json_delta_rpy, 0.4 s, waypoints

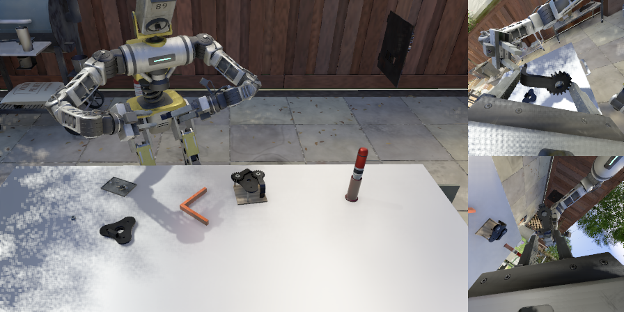R 480 -191 1077, -27 92 -28, -71 1 71, 33. L 452 -84 1042, -28 -92 -27, -65 39 -65, 98. Base. Camera 1546 -490 1685, -70 41 -58, 50 86 1

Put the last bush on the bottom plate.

{"right": {"position": {"x": -3.4, "y": -90.8, "z": -80.9}, "rotation": {"roll": -24.3, "pitch": -4.6, "yaw": 3.2}}, "left": {"position": {"x": -0.1, "y": 0.1, "z": 0.6}, "rotation": {"roll": -0.1, "pitch": 0.0, "yaw": 0.0}, "grip": 0.80}}
